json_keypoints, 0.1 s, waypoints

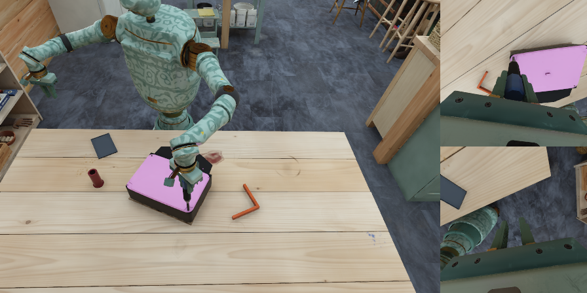R 419 -400 202, 0 -1 -100, 34 -94 1, 24. L 565 486 272, 2 -1 -100, -25 -97 0, 28. Base. Camera 974 799 1083, -59 -28 -76, -48 88 4
{"right": {"points": [419.3, -398.8, 322.4, 411.6, -379.2, 202.3, 426.5, -420.4, 202.6]}, "left": {"points": [562.8, 487.6, 391.6, 559.4, 463.3, 271.7, 571.5, 509.3, 271.5]}, "base": [0.0, 0.0, 0.000]}

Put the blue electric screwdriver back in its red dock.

{"right": {"points": [418.9, -399.6, 322.0, 411.7, -379.1, 201.9, 426.6, -420.3, 202.0]}, "left": {"points": [562.2, 486.9, 393.1, 562.4, 475.9, 273.2, 567.8, 495.6, 273.2]}}
